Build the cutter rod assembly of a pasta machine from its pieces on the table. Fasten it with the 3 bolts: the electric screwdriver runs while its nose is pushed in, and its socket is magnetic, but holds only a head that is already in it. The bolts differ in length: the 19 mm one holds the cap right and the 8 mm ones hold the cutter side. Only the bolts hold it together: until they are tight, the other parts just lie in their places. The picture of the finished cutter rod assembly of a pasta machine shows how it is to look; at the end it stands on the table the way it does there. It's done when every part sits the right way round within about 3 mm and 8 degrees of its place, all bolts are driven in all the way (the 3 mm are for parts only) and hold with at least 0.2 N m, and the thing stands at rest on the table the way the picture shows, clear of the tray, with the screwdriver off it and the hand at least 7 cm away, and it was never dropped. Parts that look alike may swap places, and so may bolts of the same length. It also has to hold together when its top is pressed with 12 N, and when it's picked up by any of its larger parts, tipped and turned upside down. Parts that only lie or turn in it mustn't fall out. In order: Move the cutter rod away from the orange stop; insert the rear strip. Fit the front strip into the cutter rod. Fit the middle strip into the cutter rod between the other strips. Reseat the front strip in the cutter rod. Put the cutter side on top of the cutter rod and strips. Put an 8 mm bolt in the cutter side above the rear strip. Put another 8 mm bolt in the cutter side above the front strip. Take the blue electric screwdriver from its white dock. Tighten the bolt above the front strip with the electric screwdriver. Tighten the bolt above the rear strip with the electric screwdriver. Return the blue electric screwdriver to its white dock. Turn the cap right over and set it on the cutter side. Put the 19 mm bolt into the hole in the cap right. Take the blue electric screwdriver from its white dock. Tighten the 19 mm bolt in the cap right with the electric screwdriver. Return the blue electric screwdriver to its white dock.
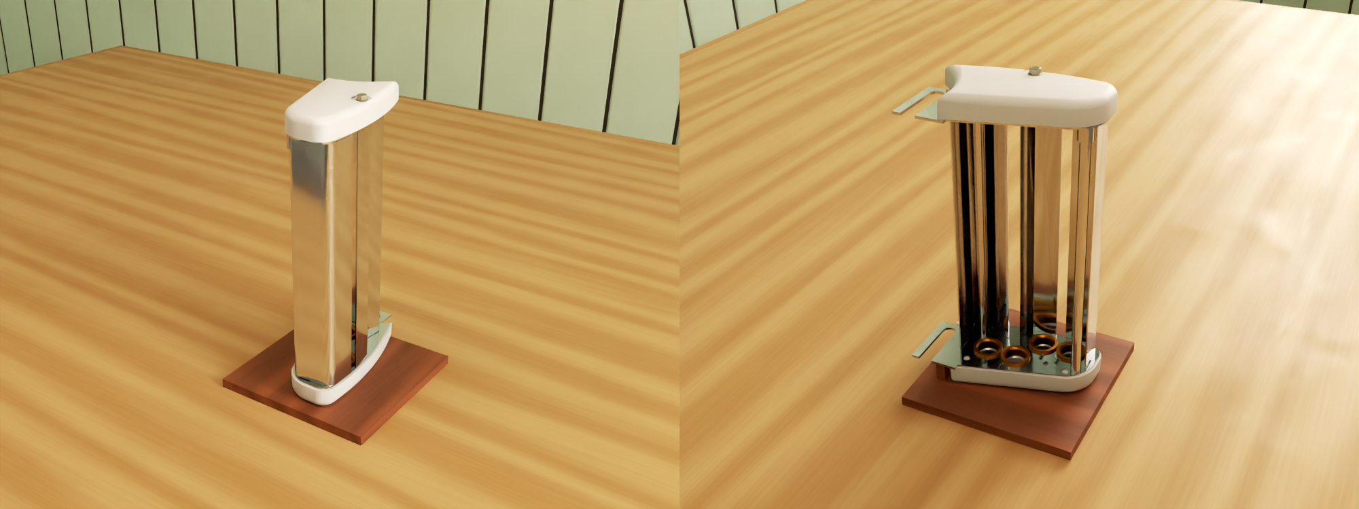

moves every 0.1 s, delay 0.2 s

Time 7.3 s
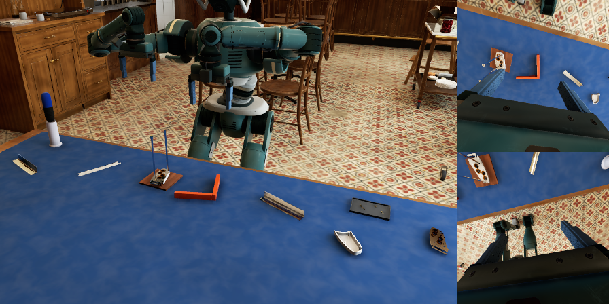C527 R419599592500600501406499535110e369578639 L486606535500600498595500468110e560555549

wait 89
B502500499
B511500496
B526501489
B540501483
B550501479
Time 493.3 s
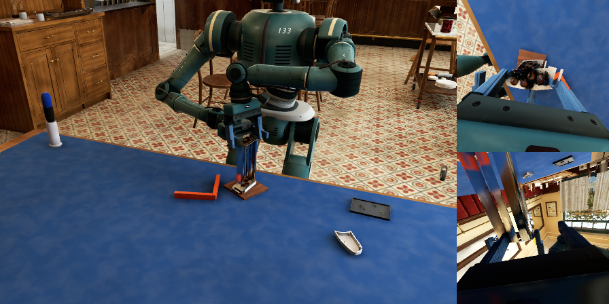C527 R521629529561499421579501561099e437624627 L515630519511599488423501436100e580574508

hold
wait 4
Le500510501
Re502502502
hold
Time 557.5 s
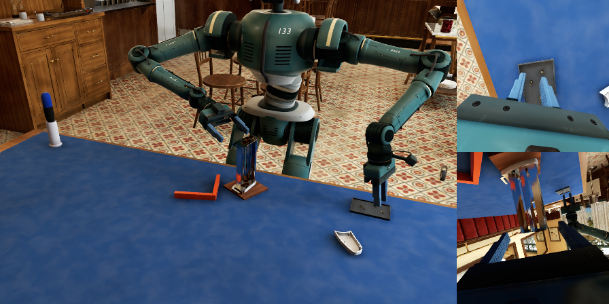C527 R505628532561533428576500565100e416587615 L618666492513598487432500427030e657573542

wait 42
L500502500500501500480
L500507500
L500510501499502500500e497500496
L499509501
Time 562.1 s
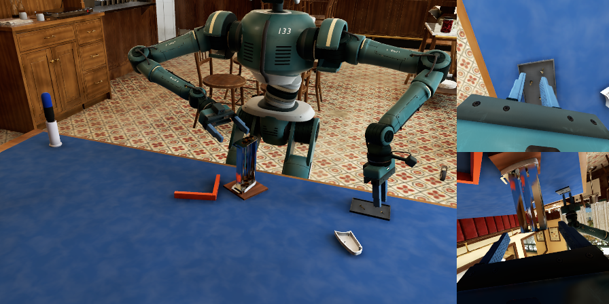C527 R505628532561533428576500565100e416587615 L618667492513598487432499427024e657573542

L499506500500501500500
hold
L500501500
hold
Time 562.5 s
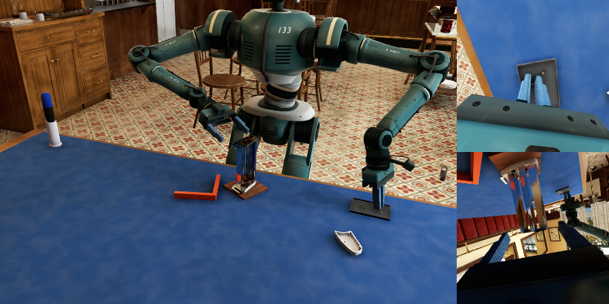C527 R505628532561533428576500565100e416587615 L617670492513598486430499428010e656573540

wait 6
L500501500
L500502500
hold
hold
L500502500500500500490
hold
L500501500
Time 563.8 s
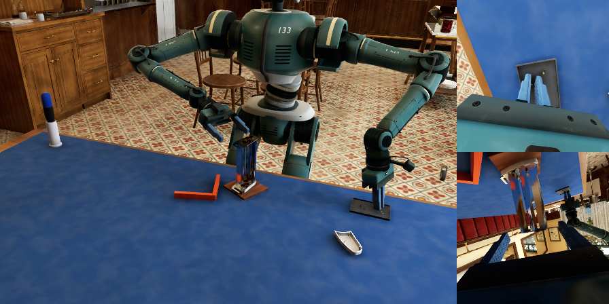C527 R505628532561533428576500565100e416587615 L617670492513598486430499428006e656573540

hold
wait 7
Le502507504
hold
hold
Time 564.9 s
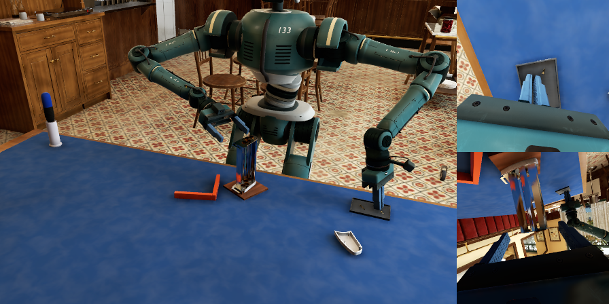C527 R505628532561533428576500565100e416587615 L617670492513598486430499428006e656574541

hold
hold
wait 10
L500494500
L500480500
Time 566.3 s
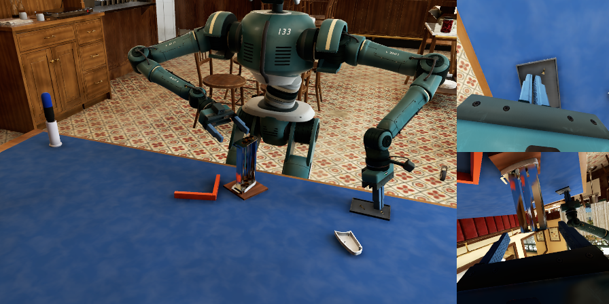C527 R505628532561533428576500565100e416587615 L617670492513598486430499428006e657575541

L500464499498504502500
L499454499496512506500
L496451499494519509500
L493450499493523510500e516474533
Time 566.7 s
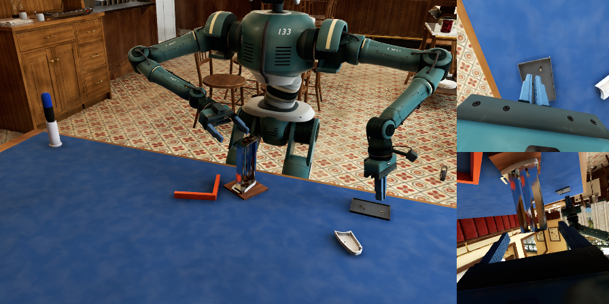C527 R505628532561533428576500565100e416587615 L617657491508598482425494434006e661569548

L488453500491525511500
L480459503490527511500
L473468507490527511500
L466475509489527511500
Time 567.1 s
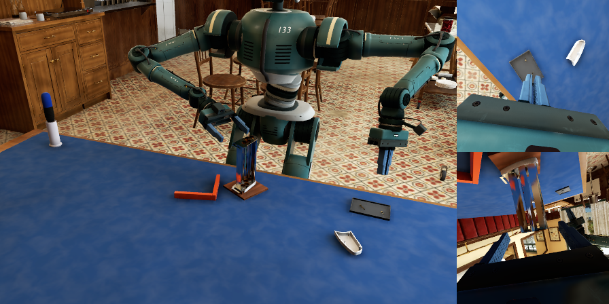C527 R505628532561532428576500565100e416587615 L609635492481593470408472473006e667560562

L463483511488527511500
L462487512487526511500
L462489512487526511500
L462489513486526511500
